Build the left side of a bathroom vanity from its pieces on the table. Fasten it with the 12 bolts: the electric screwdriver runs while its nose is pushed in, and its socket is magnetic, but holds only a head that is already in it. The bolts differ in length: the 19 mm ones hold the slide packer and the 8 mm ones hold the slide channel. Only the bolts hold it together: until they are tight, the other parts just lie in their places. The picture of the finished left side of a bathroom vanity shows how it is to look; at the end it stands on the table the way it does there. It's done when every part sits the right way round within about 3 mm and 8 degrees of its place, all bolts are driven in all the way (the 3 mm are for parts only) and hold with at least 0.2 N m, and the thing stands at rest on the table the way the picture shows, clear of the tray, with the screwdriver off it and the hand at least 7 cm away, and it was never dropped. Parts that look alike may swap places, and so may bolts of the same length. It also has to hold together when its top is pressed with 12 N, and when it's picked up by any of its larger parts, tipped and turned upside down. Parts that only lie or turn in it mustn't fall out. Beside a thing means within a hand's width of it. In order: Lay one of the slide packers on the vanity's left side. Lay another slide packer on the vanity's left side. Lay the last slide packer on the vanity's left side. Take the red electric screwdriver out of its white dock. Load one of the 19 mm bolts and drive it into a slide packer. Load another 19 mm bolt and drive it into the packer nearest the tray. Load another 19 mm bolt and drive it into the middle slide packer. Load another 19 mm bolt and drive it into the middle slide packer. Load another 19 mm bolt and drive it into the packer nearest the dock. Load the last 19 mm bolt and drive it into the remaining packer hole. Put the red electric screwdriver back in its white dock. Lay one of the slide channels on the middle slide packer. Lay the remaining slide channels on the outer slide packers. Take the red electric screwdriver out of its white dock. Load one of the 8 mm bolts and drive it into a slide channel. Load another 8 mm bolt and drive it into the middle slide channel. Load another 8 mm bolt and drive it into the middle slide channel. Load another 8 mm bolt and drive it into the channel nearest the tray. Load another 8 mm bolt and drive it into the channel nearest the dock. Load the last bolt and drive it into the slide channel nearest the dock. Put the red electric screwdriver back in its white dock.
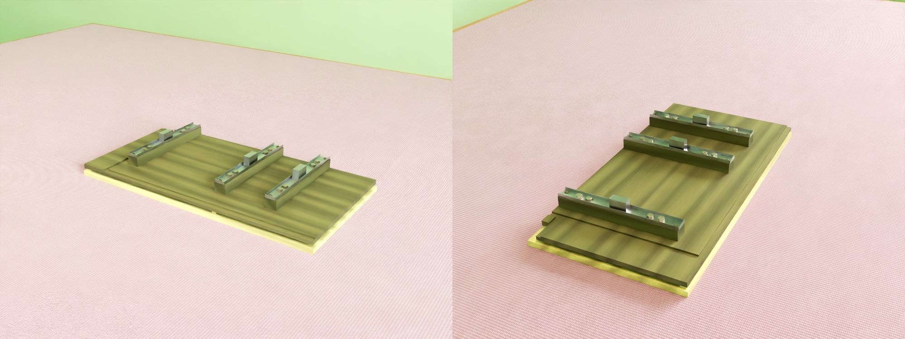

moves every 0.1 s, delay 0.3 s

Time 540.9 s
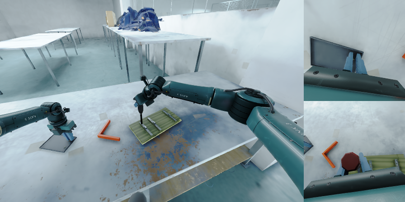C534 R481594381454576545571500571030e571549316 L386635352500600501600500492011e390552282

R512500484513500510500
R513500482513500510500
R513502482513499510500
R513503482513499510500
R510501485510500507500
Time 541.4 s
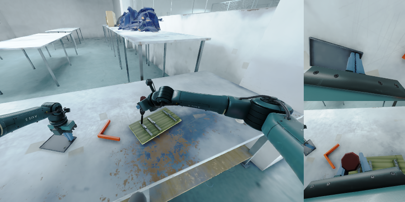C534 R485592375446562557571497570030e582553313 L386635352500600501600500492002e390553282

R506498490505500504500
R503492495
R502487498499500499500e504486503
R501484498498500498500
R499481498498500498500
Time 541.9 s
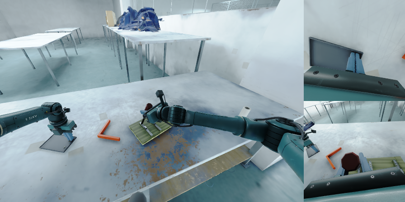C534 R491593367439543566571494570030e594565304 L386635352500600501600500492002e390553282

R494473499496500497500
R486463500492500494500
R481455500488500491500e474453520
R479453499487500490500
R479454499487500490500
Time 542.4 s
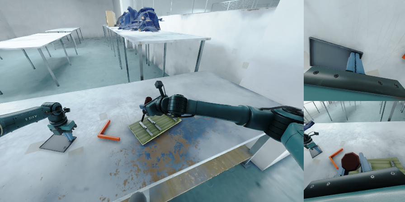C534 R490582366441549564571495570030e594557307 L386635352500600501600500492002e390552282

R480458498487500491500
R482467493490500493500
R484476488493500495500
R488489485496500497500
R492497486498500499500
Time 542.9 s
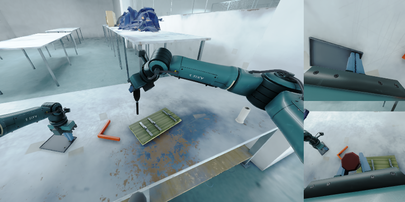C534 R479560366451572549571499571030e578535315 L386636352500600501600500492002e390553282

R496503490
R498503494
R499502497
hold
hold
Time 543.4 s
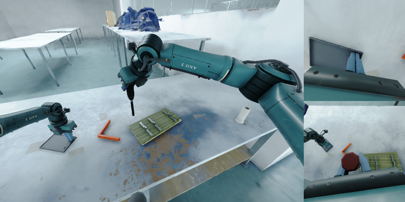C534 R475556359454576545571500571030e571530316 L386636352500600501600500492002e390553282

hold
R500499500
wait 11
L500501500
L500493499
L502483499500499499500
L509470500499495496500
L518463500498491491500
L531462501497485484500
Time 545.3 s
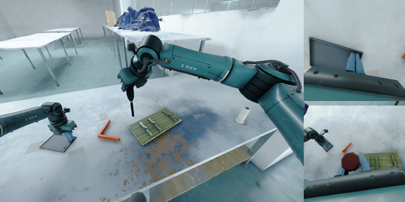C534 R474557359454576545571500571030e571530316 L386635351500600501600500492002e390552281

L540464501495479479500
L545468500492477477500
L546470500491477476500
L547473500490477476500
L548475500488478476500
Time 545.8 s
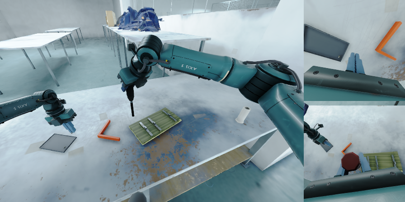C534 R474557359454576545571500571030e571530316 L398617352521598499597480514002e387546279

L549478500485480476500
L549480501483481476500e505507505
Re500496499 L548485501482482477500
L548488500482483477500
R500498500500500500500 L548492500480484477500
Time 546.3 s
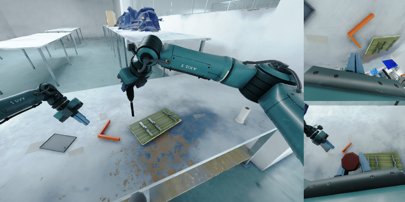C534 R474557359454576545571500571030e571530316 L422603352560580497568451555002e387548280

L548497501478486477500
L548501502477488477500
R500499499 L549504502477489477500
L547507501477490478500
L544508500478492479500
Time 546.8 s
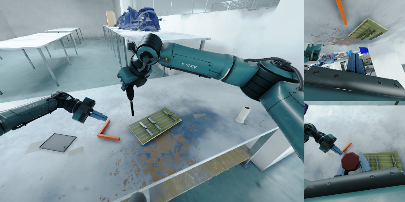C534 R474556359454576545571500571030e571528316 L448597353588547497526458587002e391554282

L538506500481494482500
L531503501485496485500
L523497501491498491500
L516493501495499496500
L509492501
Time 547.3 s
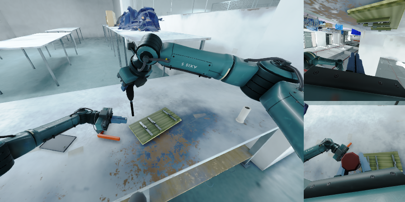C534 R474556358454577545571500571030e571528315 L471600353600509500501491600002e400569284

L505495500
L502497500
hold
hold
hold
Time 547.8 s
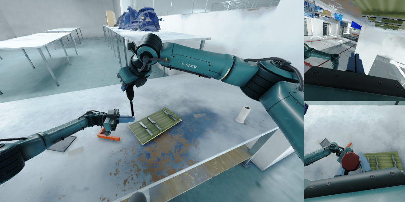C534 R474556358454576545571500571030e571528316 L479598354600501502498501600002e404572285

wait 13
L500499500500500500509
L500496500
L500494500
L500494500500500500509
L500495500
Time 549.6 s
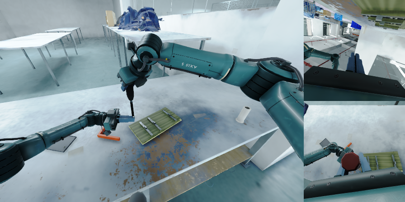C534 R474556358454577545571500571030e571528316 L479597354600501502498501600002e403572285

L500495500500500499509
L500495500
L499498500
L498499500
L498500499
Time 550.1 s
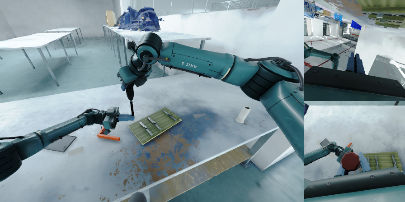C534 R474555358454576545571500571030e571528315 L479595354600501502498501600003e402571285

L497500499
hold
L498499500
L500497500
L501495501
